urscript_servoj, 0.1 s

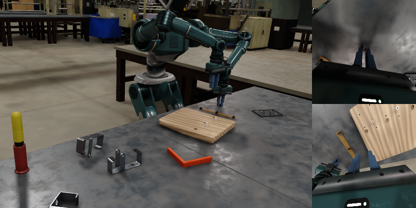R joints 112 24 -119 99 -71 69 68, 455 -88 952, 1 0 -100, -4 -100 0, 25. L joints 89 33 -125 112 -106 57 -138, 366 137 774, 0 0 -100, 67 75 0, 10. Torso joints 387. Base. Camera 1322 -1359 1353, -67 66 -33, 69 72 5
servoj([1.9588, 0.4167, -2.0756, 1.7215, -1.2475, 1.1988, 1.1913]) # right
rq_move(197) # right
servoj([1.5605, 0.5734, -2.1882, 1.9536, -1.8421, 1.0024, -2.4081]) # left
rq_move(231) # left
set_torso([0.387])
set_base([0.000, 0.000, 0.0000])

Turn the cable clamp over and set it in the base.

servoj([1.9555, 0.4699, -2.0648, 1.7433, -1.2346, 1.1631, 1.2213]) # right
rq_move(209) # right
servoj([1.5778, 0.5831, -2.1736, 1.9692, -1.8204, 1.0134, -2.3992]) # left
rq_move(255) # left
set_base([0.000, 0.000, 0.0003])
